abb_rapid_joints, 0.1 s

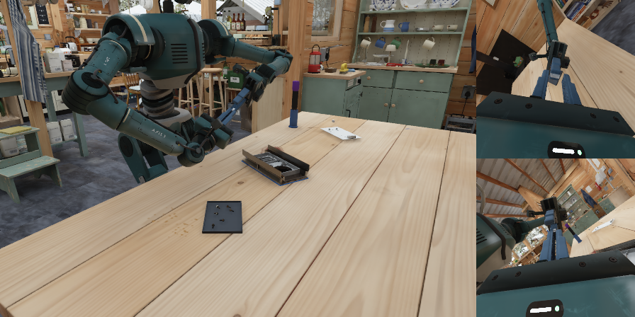R joints 59 56 -103 98 25 67 -117, 369 -103 209, 0 93 38, 87 19 -46, 4. L joints 71 41 -90 119 -78 22 -92, 362 -64 229, 0 -93 -37, -50 32 -80, 27. Torso joints 398. Base. Camera 933 -906 436, -52 78 -36, 83 55 0
T_ROB_R: MoveAbsJ [58.6,56.0,-103.5,97.7,25.4,67.3,-117.4], vmax, fine, tool0;
T_ROB_R: g_MoveTo 4.3;
T_ROB_L: MoveAbsJ [70.9,41.2,-89.6,119.1,-78.5,21.5,-92.5], vmax, fine, tool0;
T_ROB_L: g_MoveTo 26.9;
Set_torso [398.1];
Set_base [0.0,0.0,0.0];

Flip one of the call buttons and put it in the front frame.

T_ROB_R: g_MoveTo 0.0;
T_ROB_L: MoveAbsJ [71.3,39.5,-90.9,118.4,-81.0,20.3,-90.0], vmax, fine, tool0;
